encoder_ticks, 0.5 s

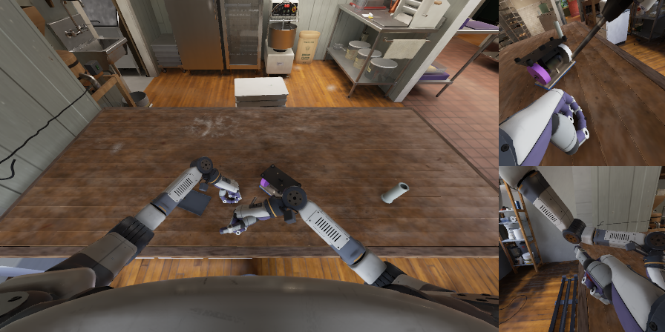R joints 9 25 -40 115 85 -70 -16, 264 44 153, -60 42 -68, 34 90 26, 0, tips 68 94 80, 22 40 75, 5 33 60, -12 30 58, -27 40 69. L joints 30 20 -40 71 75 -81 -55, 458 81 -3, -35 -2 -94, -9 100 1, 0, tips 18 -40 106, 19 -53 108, 6 -45 62, -10 -43 56, -22 -42 51. Torso joints 753. Base. Head 0 52. Camera 125 0 697, 61 0 -79, 0 -100 0
2152,2331,1593,3357,3010,1253,1868,0,68,94,80,22,40,75,5,33,60,-12,30,58,-27,40,69,2389,2275,1590,2857,2901,1123,1420,0,18,-40,106,19,-53,108,6,-45,62,-10,-43,56,-22,-42,51,753,0,0,2048,2047,2641

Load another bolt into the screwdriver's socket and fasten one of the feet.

2195,2280,1454,3212,2963,1196,1563,0,65,96,80,22,41,72,5,35,57,-12,32,55,-28,41,69,2390,2270,1589,2842,2901,1126,1408,1,20,-56,95,22,-38,97,6,-45,62,-10,-42,56,-21,-41,52,752,0,0,2048,2047,2640
